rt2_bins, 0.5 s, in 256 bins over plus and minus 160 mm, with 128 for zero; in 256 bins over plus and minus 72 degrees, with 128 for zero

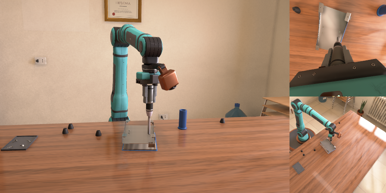R 633 -184 191, 0 -1 -100, 12 99 -1, 30. Base. Camera 1427 -802 418, -78 58 -21, 59 80 2

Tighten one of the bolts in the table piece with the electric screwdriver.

0 128 128 126 128 128 128 255 128 128 128
